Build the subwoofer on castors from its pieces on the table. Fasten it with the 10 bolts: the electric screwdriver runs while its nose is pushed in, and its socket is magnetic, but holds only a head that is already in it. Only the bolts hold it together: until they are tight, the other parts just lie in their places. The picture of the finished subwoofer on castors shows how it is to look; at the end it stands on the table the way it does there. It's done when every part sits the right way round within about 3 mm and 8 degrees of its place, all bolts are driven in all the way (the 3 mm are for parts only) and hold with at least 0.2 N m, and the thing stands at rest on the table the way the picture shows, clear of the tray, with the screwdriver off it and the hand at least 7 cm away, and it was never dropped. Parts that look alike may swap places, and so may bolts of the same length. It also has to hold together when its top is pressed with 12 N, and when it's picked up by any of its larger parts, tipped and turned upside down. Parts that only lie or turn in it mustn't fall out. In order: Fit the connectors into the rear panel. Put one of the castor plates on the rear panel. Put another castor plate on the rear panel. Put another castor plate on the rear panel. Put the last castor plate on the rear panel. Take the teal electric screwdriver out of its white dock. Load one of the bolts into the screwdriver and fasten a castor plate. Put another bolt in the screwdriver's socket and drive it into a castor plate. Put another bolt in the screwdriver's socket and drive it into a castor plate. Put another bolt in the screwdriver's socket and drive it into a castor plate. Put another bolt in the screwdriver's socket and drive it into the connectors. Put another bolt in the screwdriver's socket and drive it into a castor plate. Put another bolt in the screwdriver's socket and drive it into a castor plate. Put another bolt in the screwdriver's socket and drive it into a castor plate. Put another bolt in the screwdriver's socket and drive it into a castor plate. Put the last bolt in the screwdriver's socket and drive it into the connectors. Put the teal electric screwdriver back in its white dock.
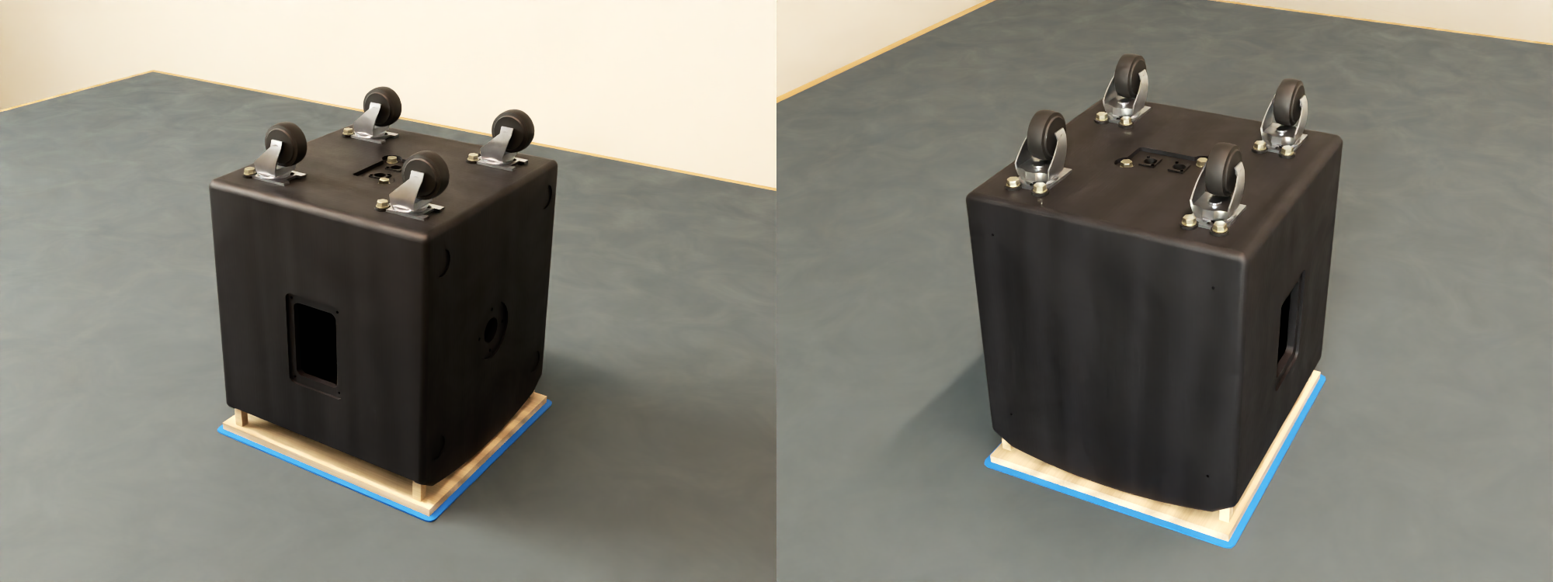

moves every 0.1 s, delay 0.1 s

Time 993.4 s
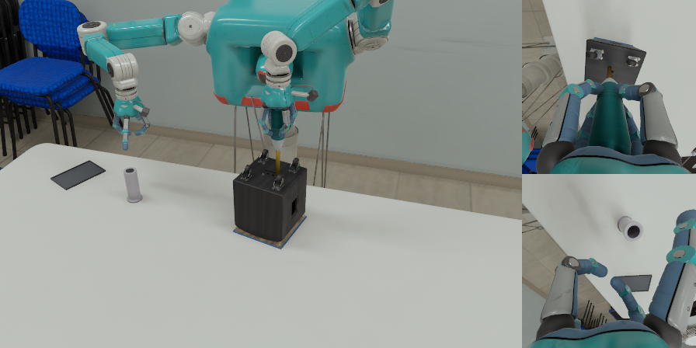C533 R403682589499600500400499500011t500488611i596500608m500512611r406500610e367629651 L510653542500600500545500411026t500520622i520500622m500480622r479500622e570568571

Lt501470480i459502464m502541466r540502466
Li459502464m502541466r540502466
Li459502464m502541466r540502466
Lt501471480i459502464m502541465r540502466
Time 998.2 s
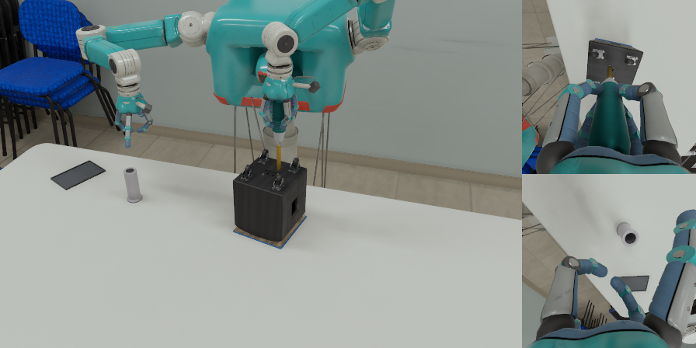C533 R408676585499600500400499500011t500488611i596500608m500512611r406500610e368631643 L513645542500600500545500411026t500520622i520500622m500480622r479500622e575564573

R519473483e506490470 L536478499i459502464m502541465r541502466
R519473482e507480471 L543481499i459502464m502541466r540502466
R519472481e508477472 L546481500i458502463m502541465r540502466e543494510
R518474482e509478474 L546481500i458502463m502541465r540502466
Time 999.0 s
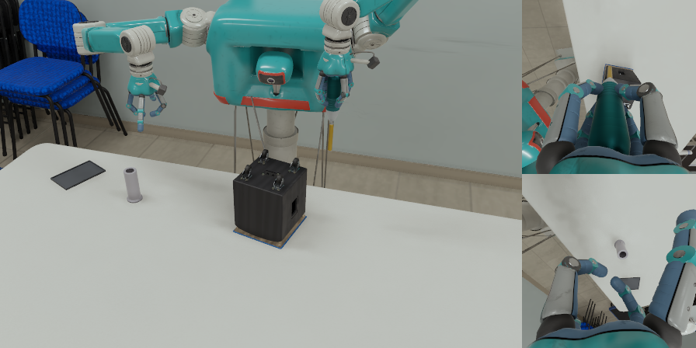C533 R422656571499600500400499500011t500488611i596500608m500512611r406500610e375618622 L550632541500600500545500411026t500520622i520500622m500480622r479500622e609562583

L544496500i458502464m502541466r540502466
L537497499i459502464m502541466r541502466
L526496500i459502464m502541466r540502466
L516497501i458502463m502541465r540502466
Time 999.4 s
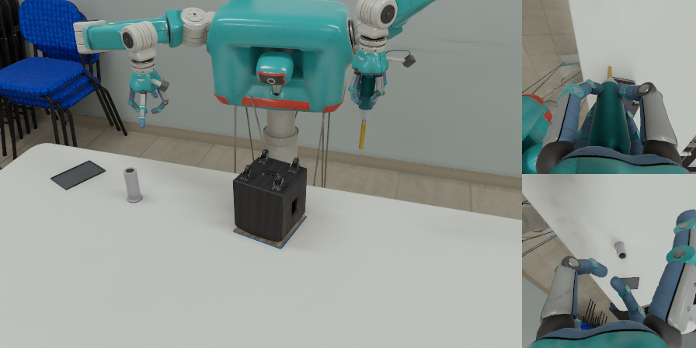C533 R423655570499600500400499500011t500488611i596500608m500512611r406500610e375618622 L568632541500600500546500411026t500520622i520500622m500480622r479500622e623567588

L507497501i458502463m502541465r540502466
Li458502463m502541465r540502466
Li459502464m502541466r541502466
Li459502464m502541466r541502466
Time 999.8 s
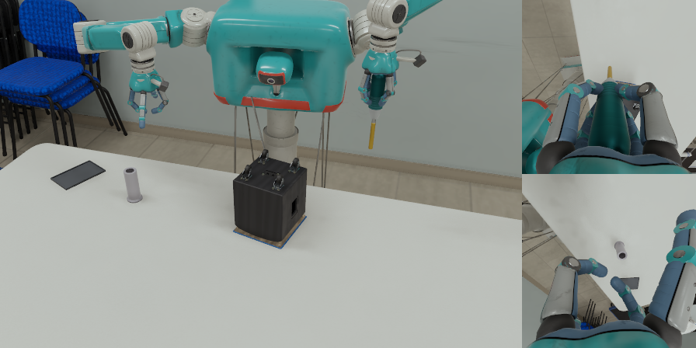C533 R423655570499600500400499500011t500488611i596500608m500512611r406500610e375618622 L570631541500600500545500411026t500520622i520500622m500480622r479500622e624568588

Li458502463m502541465r540502466
Li458502463m502541465r540502466
Li458502463m502541465r540502466
Li459502464m502541466r541502466
Li459502464m502541466r541502466
Li458502463m502541465r540502466
Li458502463m502541465r540502466
Li458502463m502541465r540502466
Li459502464m502541466r541502466
Li459502464m502541466r541502466
Li458502463m502541465r540502466
Li458502463m502541465r540502466
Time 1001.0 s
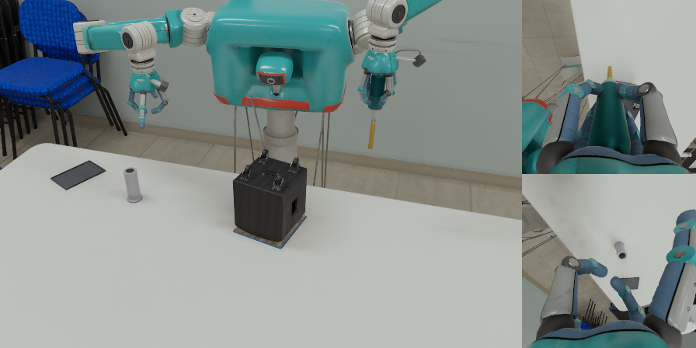C533 R423655570499600500400499500011t500488611i596500608m500512611r406500610e375618622 L570631541500600500545500411026t500520622i520500622m500480622r479500622e624568588

Li458502463m502541465r540502466
Li459502464m502541466r541502466
Li459502464m502541466r541502466
Li458502463m502541465r540502466
Li458502463m502541465r540502466
Li458502463m502541465r540502466
Li459502464m502541466r541502466
Li459502464m502541466r541502466
Li458502463m502541465r540502466
Li458502463m502541465r540502466
Li458502463m502541465r540502466
Li459502464m502541466r540502466
Li459502464m502541466r540502466
Li458502463m502541465r540502466
Li458502463m502541465r540502466
Li458502463m502541465r540502466
Li459502464m502541466r540502466
Li459502464m502541466r540502466
Li458502463m502541465r540502466
Li458502463m502541465r540502466
Li458502463m502541465r540502466
Li459502464m502541466r540502466
Li459502464m502541466r540502466
Li458502463m502541465r540502466
Li458502463m502541465r540502466
Li458502463m502541465r540502466
Li459502464m502541466r540502466
R500498502 L499497501i459502464m502541466r540502466 B500500497
R498498504500501500500 L497497499500501500500i458502463m502541465r540502466 B500500490
R494498508500502500500 L492497497500502500500i458502463m502541465r540502466 B499500480
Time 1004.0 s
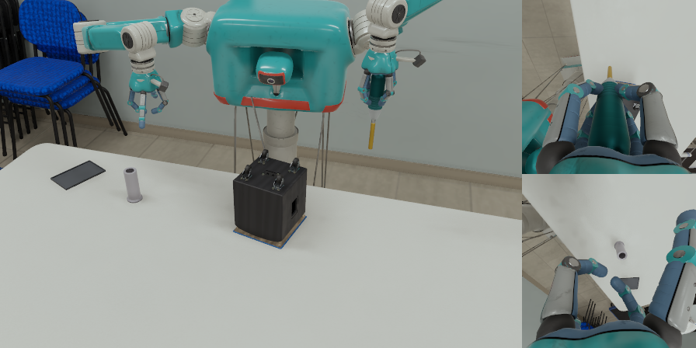C533 R423655570499600500400499500011t500488611i596500608m500512611r406500610e375618623 L570631540500600500545500411026t500520622i520500622m500480622r479500622e623567587

R490498513500503500500 L486497496500503500500i458502463m502541465r540502466 B499500470
R488498516500504500500 L482497497500504500500i459502464m502541466r540502466 B498499462
R488499515500504500500 L482498496500504500500i459502463m502541465r540502466 B498497454
R489499515500504500500 L483498496500504500500i458502463m502541465r540502466 B498496446
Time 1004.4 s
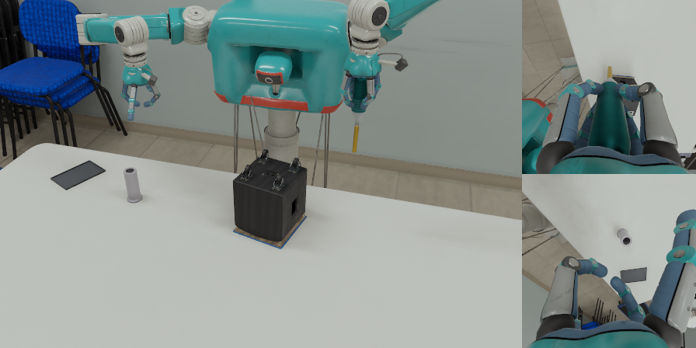C533 R413655585499600500401499515011t500488611i596500608m500512611r406500610e372616647 L554631535500600501532500405026t500520622i520500622m500480622r479500622e611566573

R490499515500504500500 L482498497500504500500i458502463m502541465r540502466 B498495439
R491499515500503500500 L483498500500503500500i458502463m502541465r541502466 B498493433
R492498514500503500500 L484497501500503500500i459502463m502541465r540502466 B498491429
R492498513500503500500 L486497502500503500500i459502464m502541466r540502466 B498489424
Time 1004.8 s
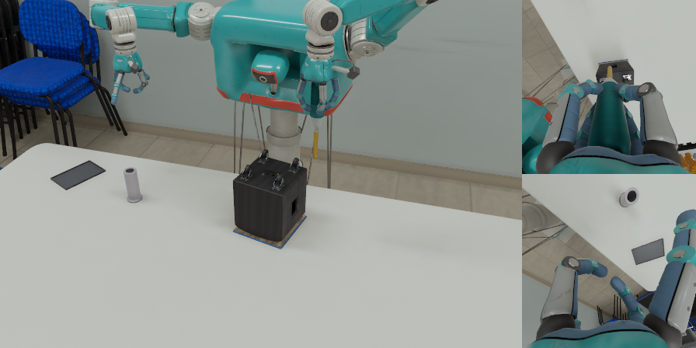C533 R401655612499600500407499537011t500488611i596500608m500512611r406500610e375613683 L526631530500600501509501400026t500520622i520500622m500480622r479500622e589566555

R493498512500502500500 L487498503i459502464m502541466r540502466 B498486420
R495498512500502500500 L488497504500502501500i458502463m502541465r540502466 B498484419
R495499509e505491512 L490497505i458502463m502541465r540502466 B498481419
R496499508 L493497505i458502463m502541465r540502466 B499479415
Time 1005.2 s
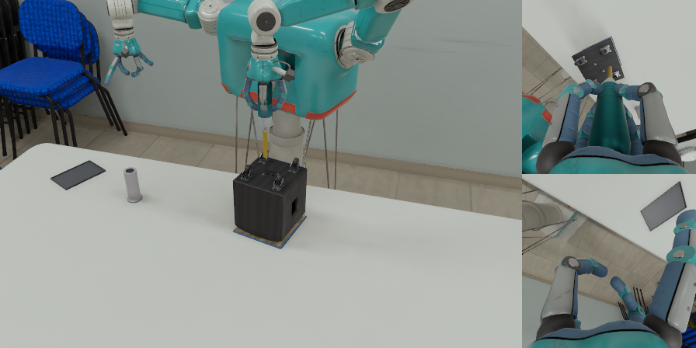C533 R395655648499600500422499562011t500488611i596500608m500512611r406500610e391610719 L492631534500600501480501402026t500520622i520500622m500480622r479500622e563566542

R497498508 L494497505499501500500i459502464m502541466r541502466 B500477415
R497498507 L494497505i459502464m502541466r540502466 B501474419
R496499501 L500498503500499500500i458502463m502541465r540502466 B501472427
R497498496500499500500 L507498501500498500500i458502463m502541465r540502466 B502469434
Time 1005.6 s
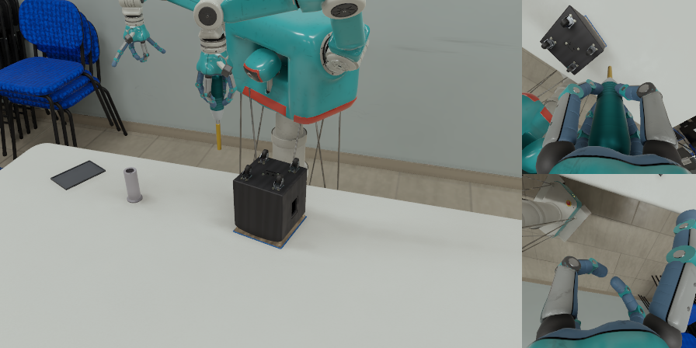C533 R397655677499600500438499578011t500488611i596500608m500512611r406500610e415609750 L466631544500600500458500409026t500520622i520500622m500480622r479500622e534566534

R495498491500497500500 L510498498500497500500i458502463m502541466r541502466 B502467445
R493499489500496500500 L511498496500496500500i459502464m502541466r540502466e510496497 B501465455
R493499487500496500500 L513497495500496500500i459502464m502541466r541502466 B500463458
R496498492500497501500 L510497497500497500500i458502463m502541465r540502466 B500462458
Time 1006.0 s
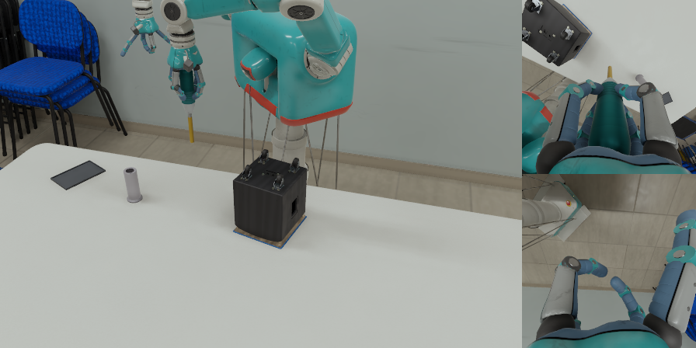C533 R400655692500600500448500585011t500488611i596500608m500512611r406500610e427611760 L453631551501600500448500415026t500520622i520500622m500480622r479500622e519565530

R497499497500498500500 L506498500500498500500i458502463m502541466r540502466 B500460466
R494499494500498500500 L506498498500497500500i458502464m502541466r540502466 B500459476
R494498487500496500500 L512497493500496500500i459502464m502541466r541502466 B500458486
R495497485500496500500 L515497492500496500500i458502463m502541466r541502466 B500457493
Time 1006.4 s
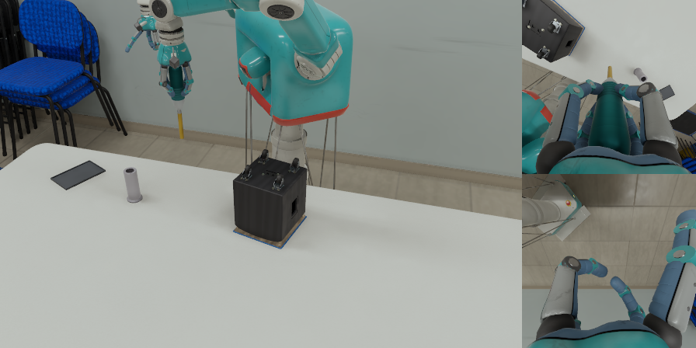C533 R402655699500600500453499588011t500488611i596500608m500512611r406500610e433613763 L446632556501600500443500418026t500520622i520500622m500480622r479500622e513565528

R495498488500496500500 L514497494500497500500i458502463m502541466r540502466
R496499491 L510497496500498500500i459502464m502541466r540502466
R497499494500499501500 L506497497500498500500i459502464m502541466r540502466
R499498497500499501500 L503498498i458502463m502541466r540502466
